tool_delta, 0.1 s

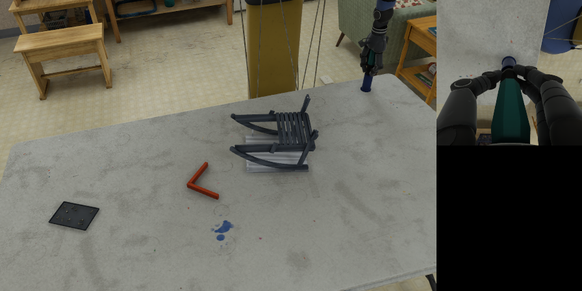R 628 930 1515, -1 100 1, -20 -1 98, 19, tips 0 -24 176, 15 16 177, -15 18 178. Base. Camera 1038, -5 66 75, 100 7 0

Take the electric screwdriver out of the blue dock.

R500499494500500500485t500522491i500484493m500482493
